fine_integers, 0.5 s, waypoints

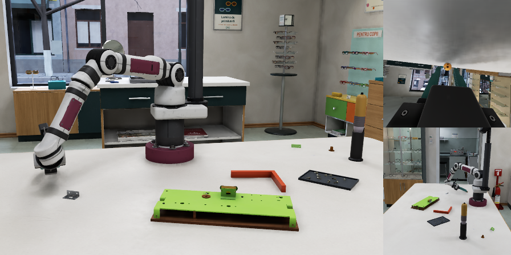R 101 -387 25, -90 -12 -42, 14 -99 -2, 33. Camera 1318 -231 385, -95 22 -20, 23 97 1
10077,-38741,2456,25869,1979,-16656,3265

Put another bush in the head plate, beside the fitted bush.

9512,-38819,1816,25863,2003,-16638,3265
